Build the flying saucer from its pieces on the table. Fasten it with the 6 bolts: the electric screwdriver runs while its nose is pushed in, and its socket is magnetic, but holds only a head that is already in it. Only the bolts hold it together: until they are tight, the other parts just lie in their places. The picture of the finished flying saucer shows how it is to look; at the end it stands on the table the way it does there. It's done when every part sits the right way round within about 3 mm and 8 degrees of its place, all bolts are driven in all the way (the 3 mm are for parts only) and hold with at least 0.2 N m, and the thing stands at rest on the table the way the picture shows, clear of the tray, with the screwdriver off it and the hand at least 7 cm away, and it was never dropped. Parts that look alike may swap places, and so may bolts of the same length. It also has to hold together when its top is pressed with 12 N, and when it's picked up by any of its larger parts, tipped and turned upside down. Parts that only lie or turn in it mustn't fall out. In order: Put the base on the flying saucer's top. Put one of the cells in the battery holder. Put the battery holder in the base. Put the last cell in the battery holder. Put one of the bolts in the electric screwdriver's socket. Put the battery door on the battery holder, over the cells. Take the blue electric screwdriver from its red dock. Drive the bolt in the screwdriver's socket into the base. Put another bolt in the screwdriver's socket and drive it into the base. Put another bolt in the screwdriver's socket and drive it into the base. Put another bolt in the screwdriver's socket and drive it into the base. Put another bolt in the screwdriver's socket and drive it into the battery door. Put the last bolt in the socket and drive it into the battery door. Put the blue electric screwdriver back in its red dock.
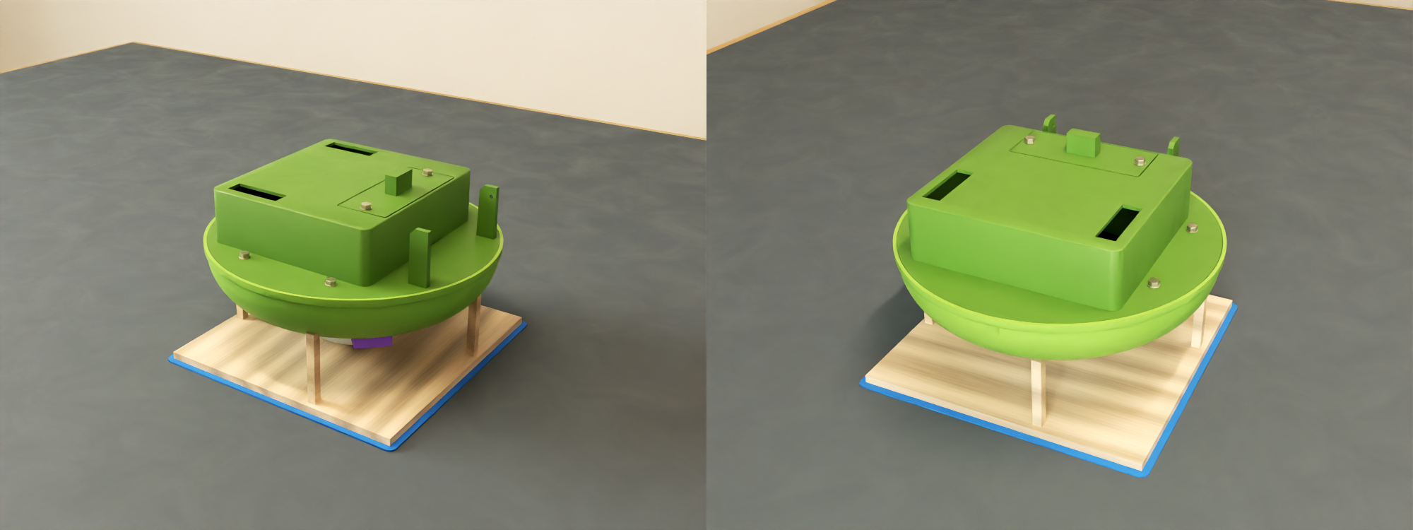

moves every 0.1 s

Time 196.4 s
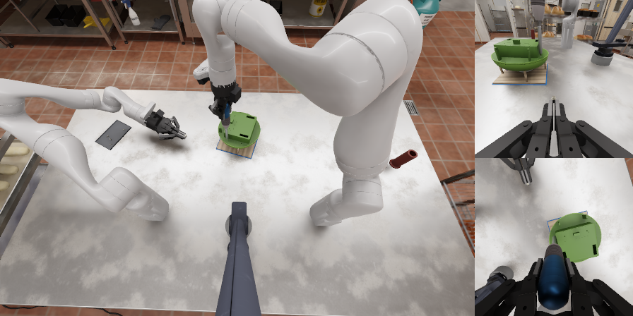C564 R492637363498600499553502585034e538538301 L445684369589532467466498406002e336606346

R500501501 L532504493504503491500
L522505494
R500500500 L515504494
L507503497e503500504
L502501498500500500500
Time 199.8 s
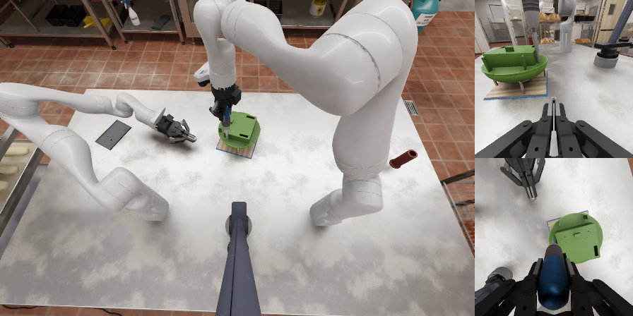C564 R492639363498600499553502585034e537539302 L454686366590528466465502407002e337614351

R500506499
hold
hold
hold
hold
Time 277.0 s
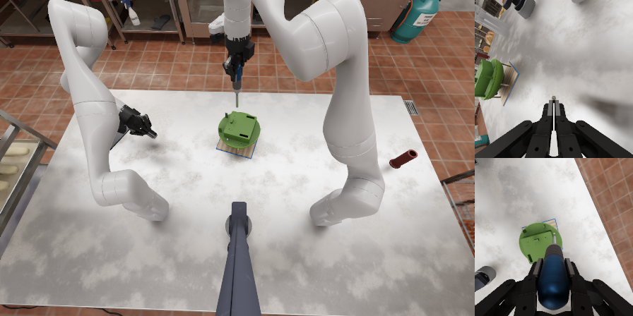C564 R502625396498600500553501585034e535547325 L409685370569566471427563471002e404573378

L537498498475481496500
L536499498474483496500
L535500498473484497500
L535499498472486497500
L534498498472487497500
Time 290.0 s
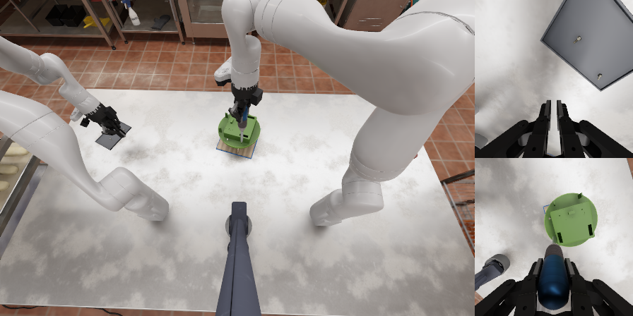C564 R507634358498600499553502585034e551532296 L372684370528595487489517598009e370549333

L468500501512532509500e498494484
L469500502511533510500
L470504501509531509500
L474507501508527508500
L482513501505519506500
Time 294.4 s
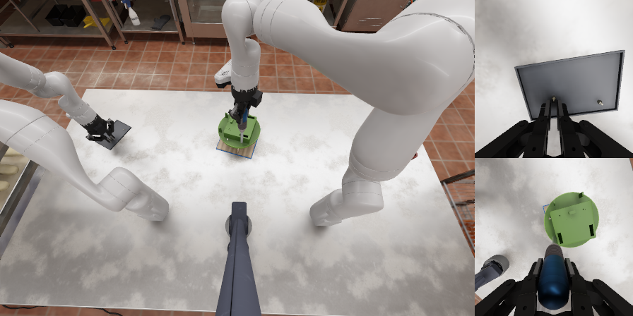C564 R507636358498600499553501585034e550532296 L353697371503600497559500581009e363552330

hold
R500500500 L500501500500500500491
hold
hold
R501500501
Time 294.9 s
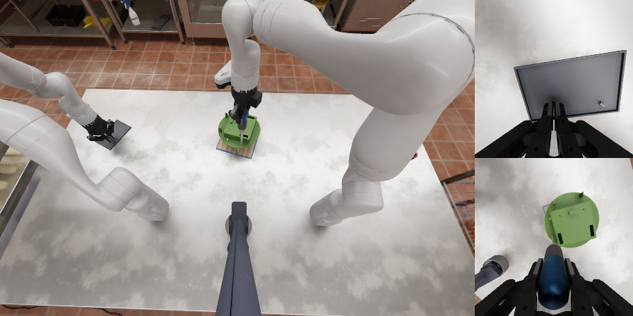C564 R507637358498600499553501585034e550532296 L353697371503600497559500581002e363552330

hold
R500499501
R498499500
R498499499
hold
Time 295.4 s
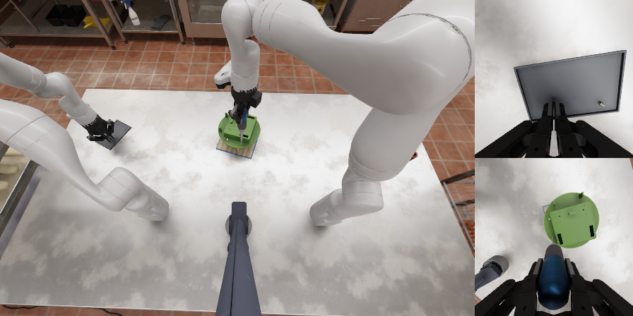C564 R507637359498600499553501585034e549532297 L353697371503600497559500581002e363552330

R501499499
R502499500
hold
hold
R500500500
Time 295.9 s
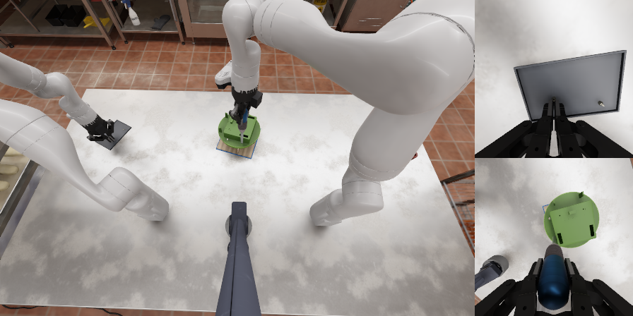C564 R507637358498600500553501585034e550532297 L353697371503600497559500581002e363552330

hold
R500501500
hold
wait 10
L500500500
R500502500 L500495500
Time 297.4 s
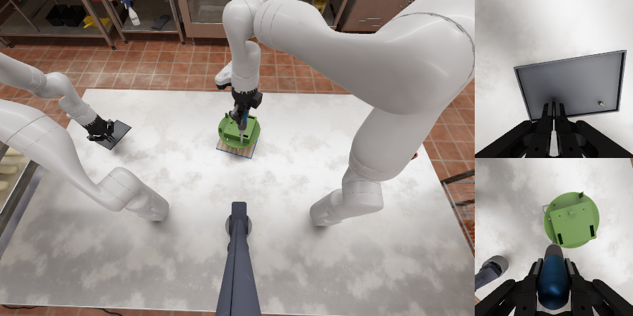C564 R507637358498600500553501585034e550532297 L353697371503600497559500581002e363552330

R500504500 L501488500
R500505500 L503480500500503499500e503491485
R500504500 L507477500500506497500
R500506500 L514479500500513494500
R500506500 L523485500500520490500
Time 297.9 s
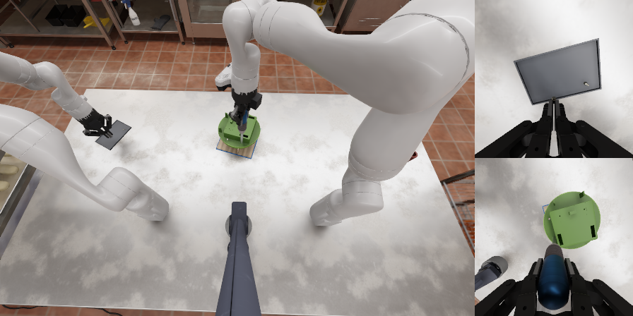C564 R507639359498600499553502585034e549532297 L356688371507600497566498575002e364549323

L530493499500526487500e476513486
R500505499 L533499498501529485500
L535501498501531484500
L537501498502531483500
L537499499504531482500
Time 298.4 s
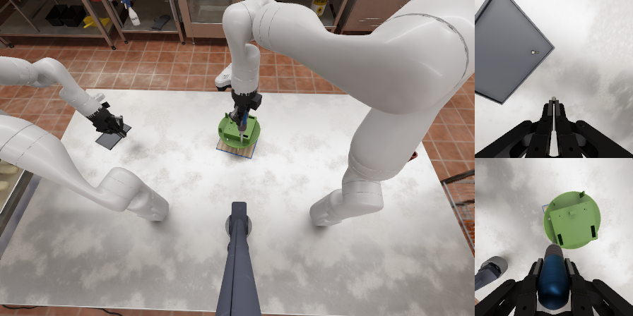C564 R507639359498600500553502585034e549533297 L375686370531595489593473526002e352557320

L537499498506530481500
L537499498508529481500e470534499
R500504500 L538500498509528481500
L537500499510528480500
R500505500 L538500499511528480500
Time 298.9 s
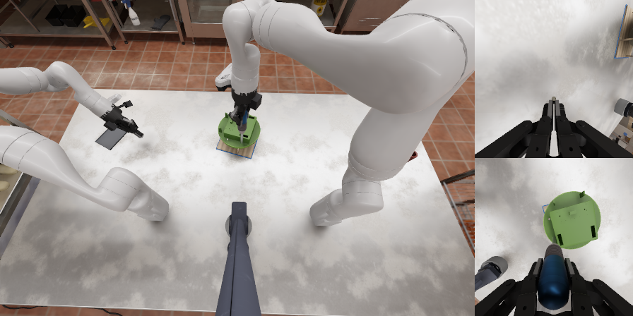C564 R507639359498600499553502585034e549533297 L394685370553583481577444471002e338574320

L537499498512526480500
L537499499514524479500e477549504
L536499499516523478500
L535499498517522478500
L536498498518521478500
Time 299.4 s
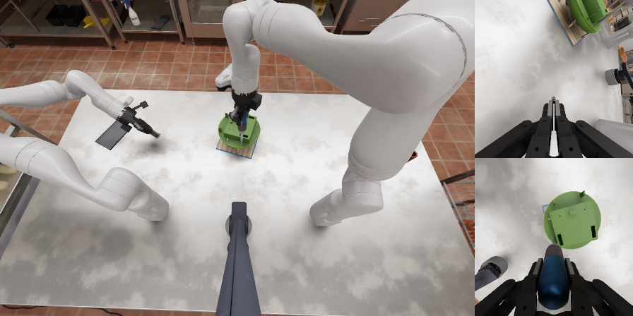C564 R507640359498600499553502585034e549533297 L414685370571565475532438428002e327599323

R500505500 L536498498518521477500
L536499498519519477500
L536499498520517477500e495563506
L536499499522514477500
R500504499 L535498499522513476500
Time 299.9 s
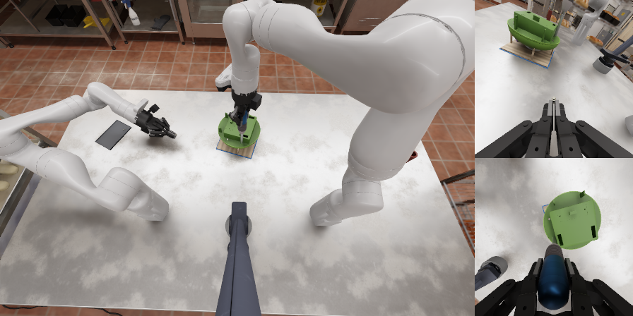C564 R507640359498600499553502585034e549533297 L433684369585543471484468406002e324631327

L534498498520512478500
L535499496518511480500
L533501494513508486500
R500505500 L529504492508504491500
L523505492504502496500e507519505
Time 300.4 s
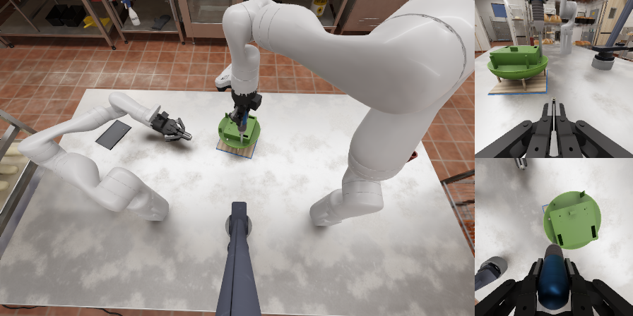C564 R507640359498600499553502585034e549533297 L450685367590527466465499406002e329654332

L517505493
L510503496501500500500
hold
hold
hold
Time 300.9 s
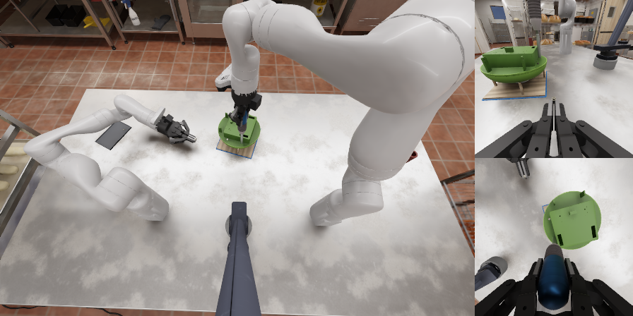C564 R507640359498600499553502585034e549533297 L454686366590527466465501406002e330658333

hold
hold
hold
R500505500
hold
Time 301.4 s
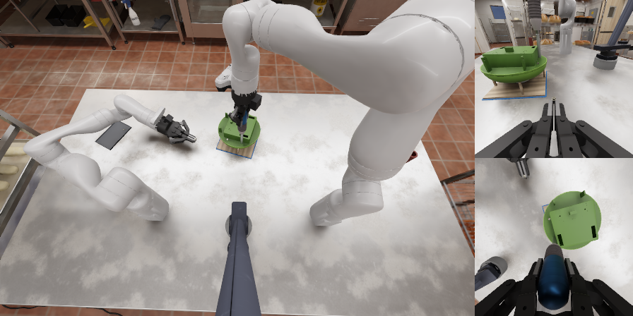C564 R507640359498600499553502585034e548533297 L454686366590527466465501406002e330658333

hold
hold
hold
hold
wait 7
R500502500
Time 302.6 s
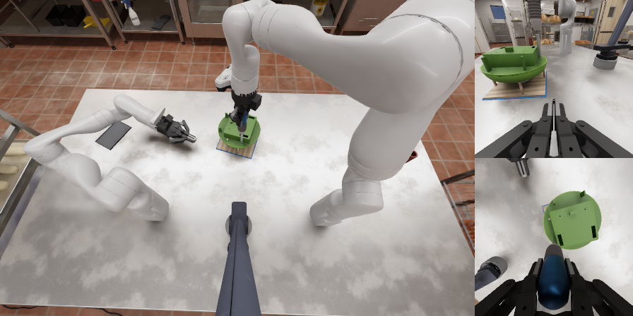C564 R507640359498600499553502585034e548533297 L454686366590527466465500406002e330658333

R500497499
R500491499
R500486499
R500476500
R500471501e505498497
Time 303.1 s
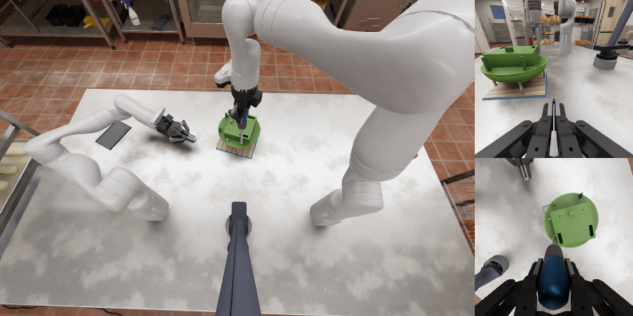C564 R507634358498600500553501585034e551532297 L454686366590527466465500406002e330658333

R500472500
R500477500
R501486500
R500493500
hold
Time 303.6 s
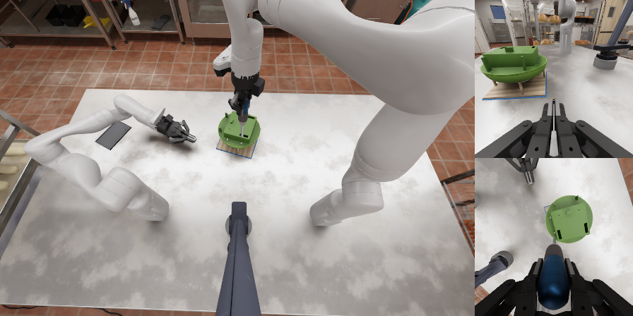C564 R507625358498600499553502585034e553531296 L454686366590527466465500406002e330658333

hold
hold
hold
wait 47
R500496500
R499489501
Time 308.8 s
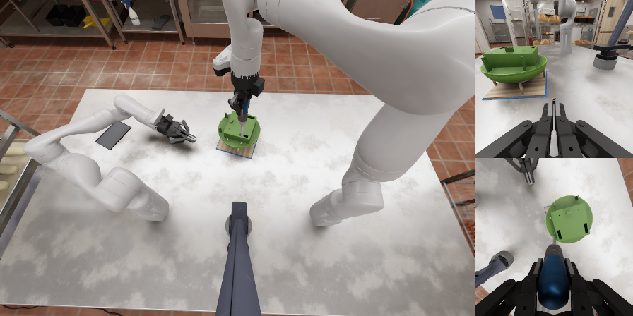C564 R507624358498600499553501585034e553531296 L454686366590527466465500406002e330658333

R494484501
R485483502500502500500
R473489503500504499500
R461498504500505500500
R452507505500506500500e458520509
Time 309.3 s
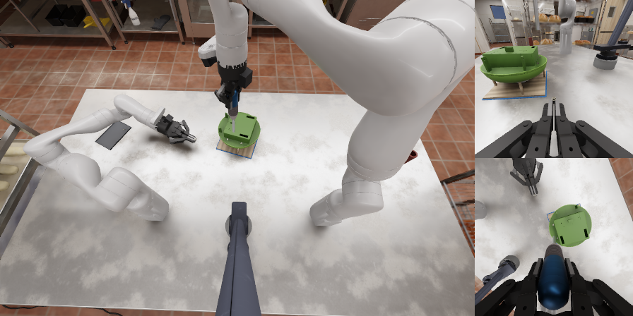C564 R497619360498600500557501582034e546534298 L454686366590527466465500406002e330658333

R448510505500507500500
R448511505500507500500
R449510506500507501500
R451510507500506501500
R452510506500506501500e465531517
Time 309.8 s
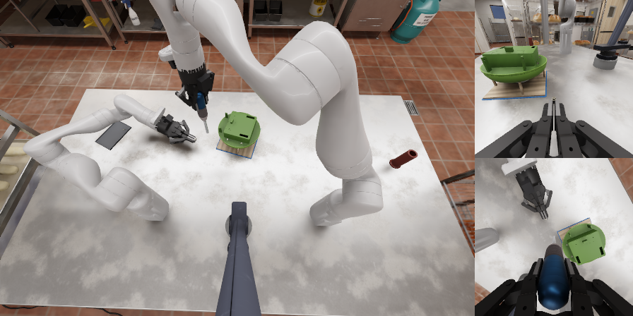C564 R470624362499600500567501575034e524548305 L454686366590527466465500406002e330657333

R460514505500505501500
R473520504500504501500
R486521504
R494518502500501501500
R499512500
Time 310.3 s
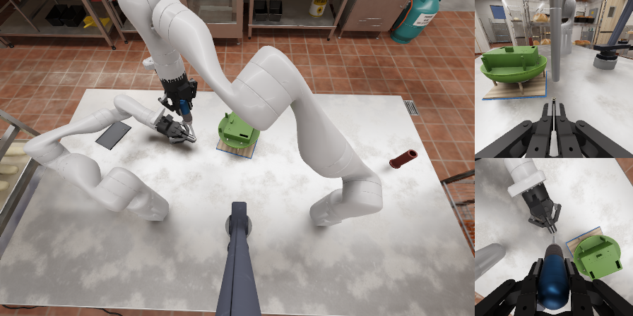C564 R457634364498600499571502570034e514558309 L454686366590527466465500406002e330658333

R500505500
hold
hold
hold
R500499500
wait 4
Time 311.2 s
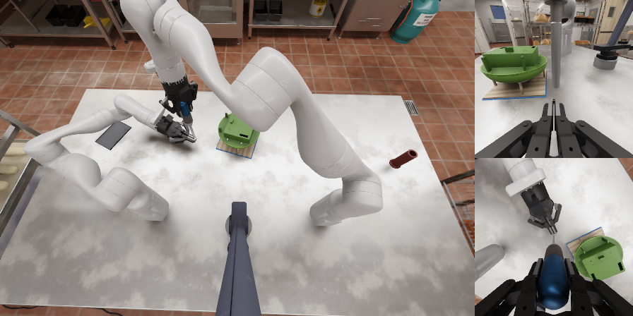C564 R457636364498600499571502570034e514558309 L454686366590527466465500406002e330658333

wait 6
R500502501
R500505502
R500508502
R500508503
R500507502
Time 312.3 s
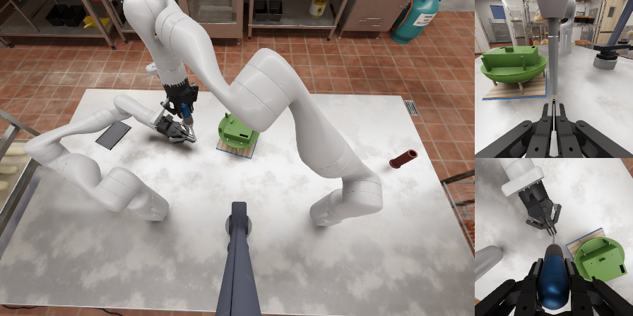C564 R457639365498600499571502570034e513559309 L454686366590527466465500406002e330658333

R500504501 L500499500
R499502499
hold
R500500499500498500500
R500500500500495500500
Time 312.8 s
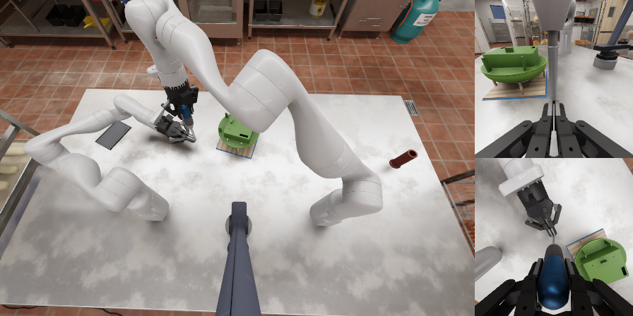C564 R457640365498600500571502570034e513559309 L454686366590527466465500406002e330657333

R500500500500498500500
R500500499501503500500
R501500499501507500500
R502500500500507500500
R501500501499503500500
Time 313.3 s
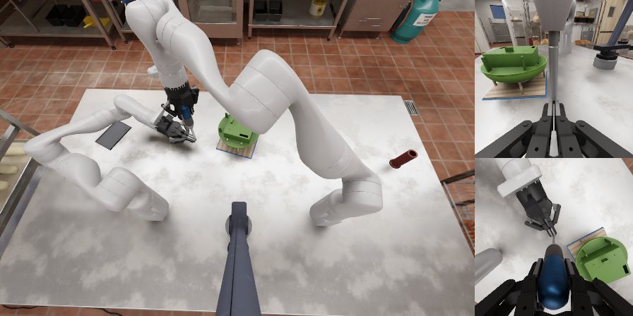C564 R457640364498600500573501568034e513559308 L454686366590527466465500406002e330657333

R501500501500497499500
R500500500500493499500
R499500500500493499500
R500500500500498500500
R500500500500503500500
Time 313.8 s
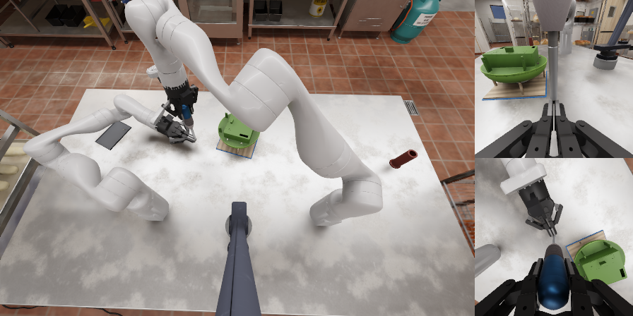C564 R457641365498600499569502573034e513559309 L454686366590528466465500406002e330657333

R501500500500504500500
R500501500
R500501500
hold
hold
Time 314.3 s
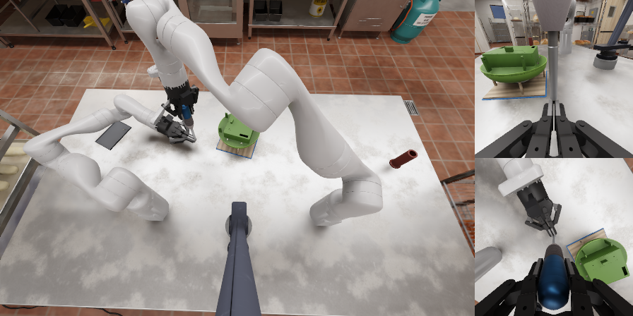C564 R457641365498600499571502570034e513559309 L454686366590528466465500406002e330657333

hold
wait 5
R500499500
R500496500
R500493500
R500490499e499500497
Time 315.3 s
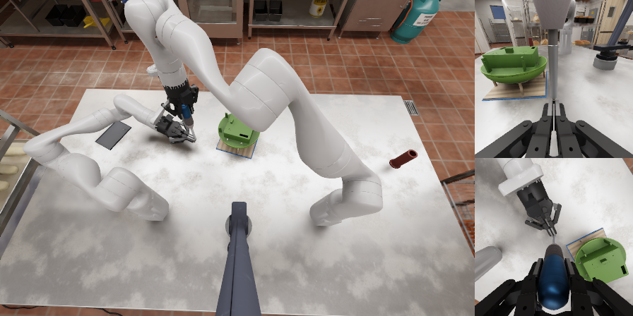C564 R457639364498600499571502570034e513559309 L454685366590527466465501406002e330657333

R500488499
R500488498
R501491499 L500501500
hold
hold
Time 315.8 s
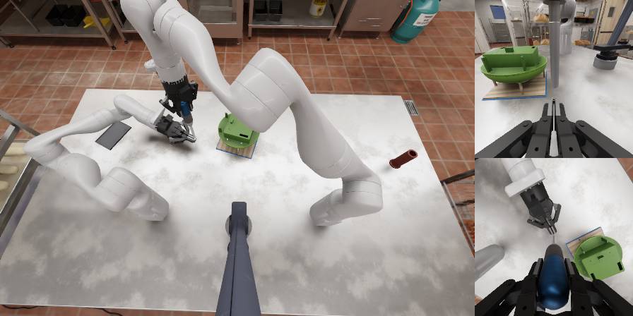C564 R457635364498600499571502570034e513558309 L454686366590527466465500406002e330658333

hold
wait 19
R500500500
R499503500
R499506500
R500508501
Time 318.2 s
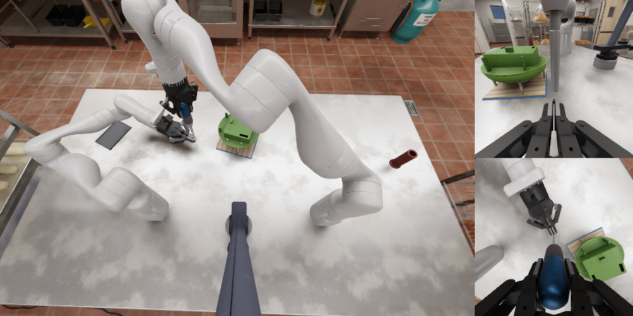C564 R457637364498600499571502570034e513559309 L454686366590527466465500406002e330658333

R500508501
R500506501
R500504501
hold
R500500500501499500500
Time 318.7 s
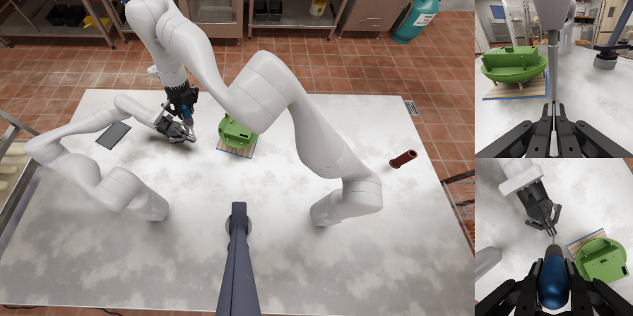C564 R457640365498600500571502570034e513559309 L454686366590527466465500406002e330658333

R500500500501497500500
R499499500500496500500
R500499500500500500500
R500500500500504500500
R501500499500506500500
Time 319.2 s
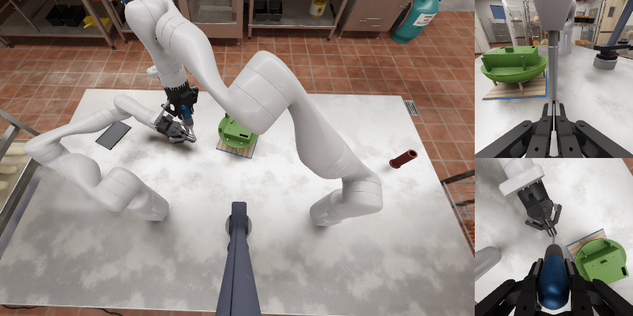C564 R457640364498600500571501570034e513559308 L454686366590527466465500406002e330658333

R501500500500506500500
R501499501500501500500
R500499501500495499500
R499500500500493499500
R500500500500495500500
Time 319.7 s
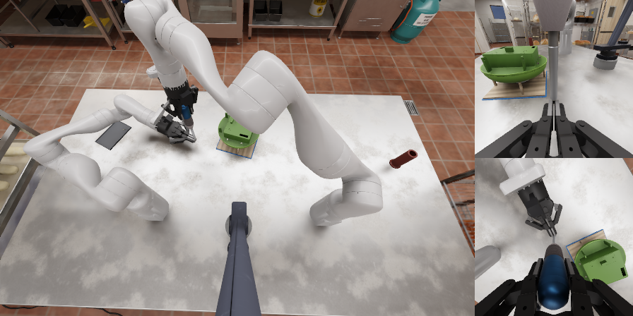C564 R456641364498600500569501572034e512559309 L454686366590527466465500406002e330658333

R501500500500500500500
R501500500500504500500
L500499500
hold
hold
hold
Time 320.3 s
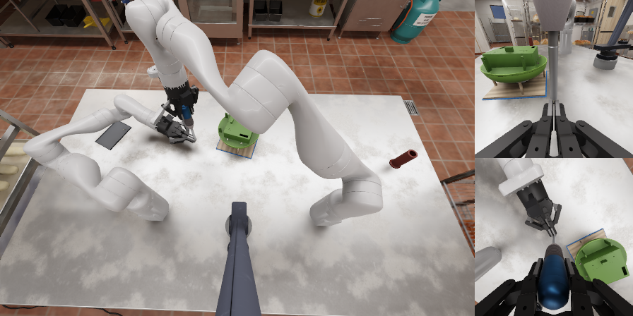C564 R457640364498600500571502570034e513559308 L454686366590528466465500406002e330657333

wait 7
R500498500
R500493499
R502487498501500501500
R506480497502498504500
R511477495504497507500
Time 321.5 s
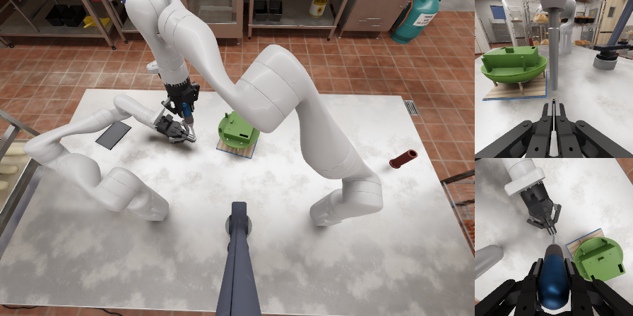C564 R458636364496600501570502571034e515556307 L454685366590527466465501406002e330658333

R516484493505496509500 L500501500
R519490491506495510500
R521493492506495510500e541468473
R522491490506495512500e544470473
R525492489506495512500
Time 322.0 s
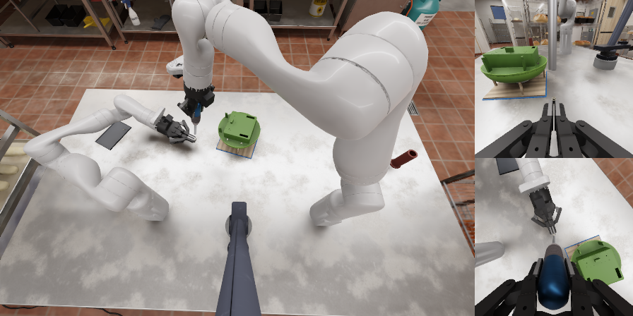C564 R469631359474596510562508578034e536539293 L454686366590527466465501406002e330658333

R526491489507494513500
R526492489507494513500
R527494488507494513500
R526496488507494513500
R521503491506495510500
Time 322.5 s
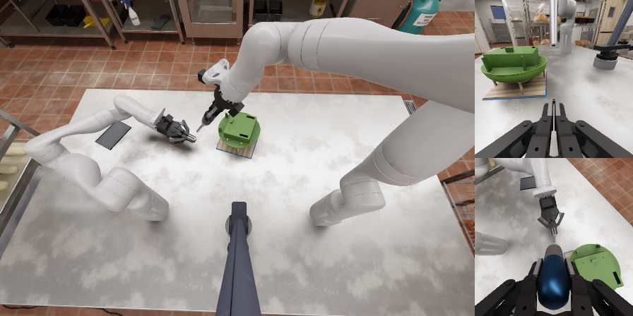C564 R483628354450585518551512585034e570526290 L454686366590527466465500406002e330658333

R514510493504497507500
R509514497
R504511499
R501507500500500500500
R501503500
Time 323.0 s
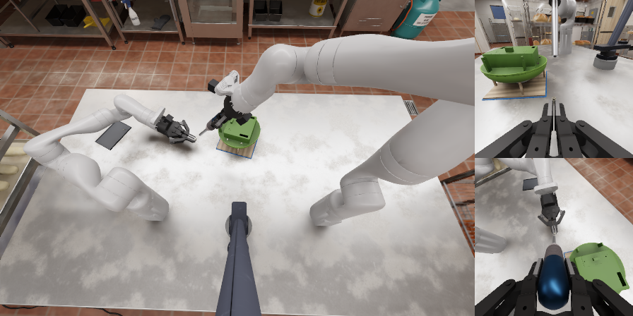C564 R486634352447583519549512586034e575526290 L454686366590527466465500406002e330658333

hold
R500498501500500501500
hold
R500499500
hold
hold
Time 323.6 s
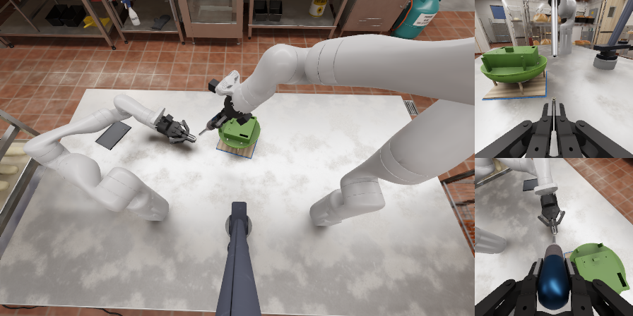C564 R486634353446582519549512586034e576526291 L454686366590527466465500406002e330658333

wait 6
R500497500
R499494501500500500500
R493491503499500497500
R484494506496502491500
R475498509494503487500
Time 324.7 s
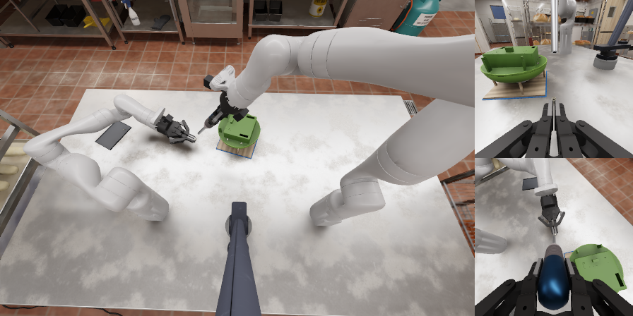C564 R483632354451585518551511586034e570526290 L454686366590527466465500406002e330658333

R472501511494503486500e439515507
R472501512494503486500e442519515
R473502511493504486500e446521520
R475501511494504488500 L500500500
R478501510495503489500e457524524
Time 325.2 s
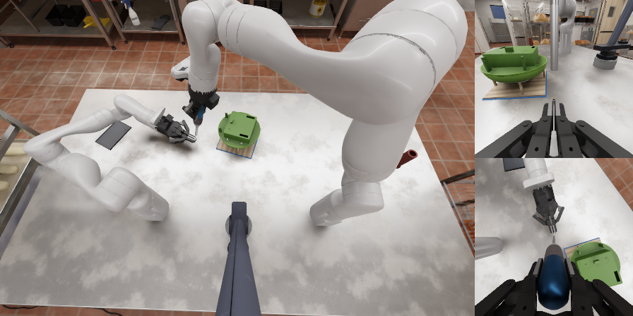C564 R469632359476597509558507581034e540536297 L454686366590527466465500406002e330657333

R479500509495502489500
R480500509495503490500
R481501508495503491500
R482502507495502491500
R487505505497501493500
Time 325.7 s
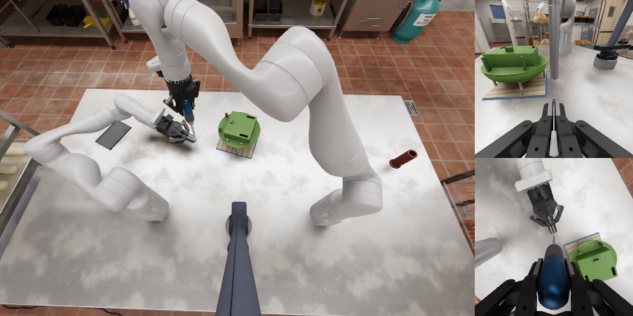C564 R458633363495600501563502578034e520553310 L454686366590527466465500406002e330657333

R493508503
R497506501e500501504
hold
R500499500
hold
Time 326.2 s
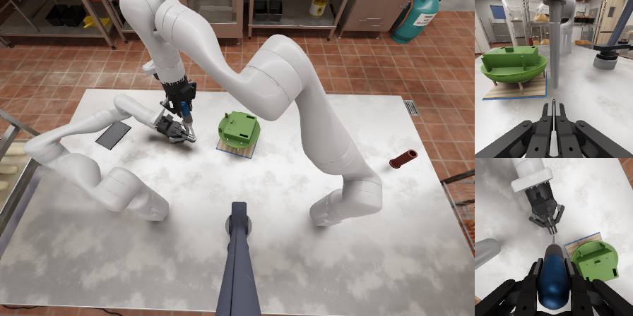C564 R457635364498600500563501578034e517556313 L454686366590527466465500406002e330658333

hold
hold
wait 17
R500500500
R500503500
R500507500499501500500
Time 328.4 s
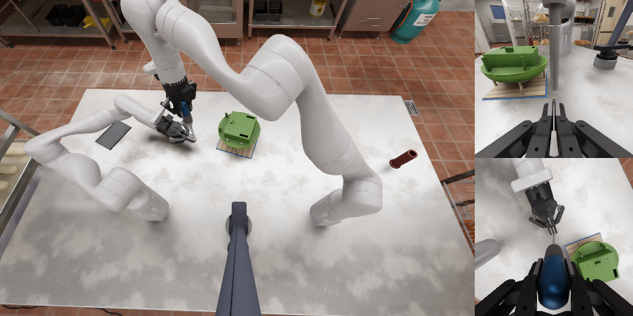C564 R457636364498600500563501578034e517556312 L454686366590527466465500406002e330658333

R500509500
R500509501
R500505501
R500502500
R500501500
